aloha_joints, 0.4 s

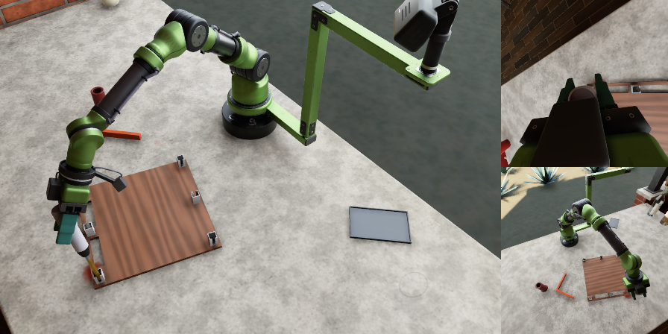R joints -16 42 -2 68 -7 41 18, 626 175 162, 54 17 -83, -19 -93 -31, 39. Camera 659 857 970, -41 -54 -74, -79 61 0
[-0.286, 0.740, -0.035, 1.194, -0.114, 0.720, 0.321, 0.42]

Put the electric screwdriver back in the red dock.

[-0.267, 0.713, -0.031, 1.167, -0.125, 0.785, 0.284, 0.31]
